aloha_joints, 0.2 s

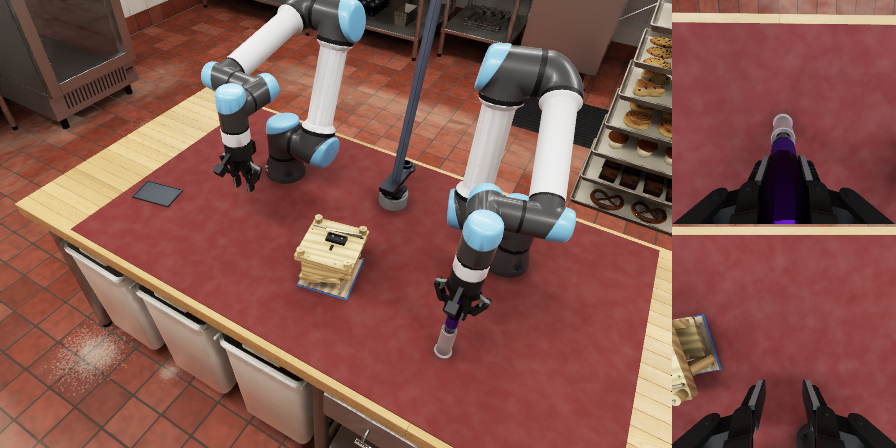R joints -3 -19 121 102 90 -3, 412 -303 240, -1 0 -100, 0 -100 0, 40. L joints -14 -10 124 114 89 -14, 466 382 182, 1 -1 -100, 0 -100 1, 30. Camera 1221 484 1143, -62 -36 -70, -52 86 2
[-0.249, -0.174, 2.163, 1.985, 1.554, -0.246, 0.35, -0.055, -0.327, 2.116, 1.787, 1.569, -0.056, 0.47]

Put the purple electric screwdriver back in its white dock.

[-0.249, -0.173, 2.165, 1.988, 1.553, -0.247, 0.24, -0.055, -0.327, 2.116, 1.787, 1.569, -0.056, 0.47]
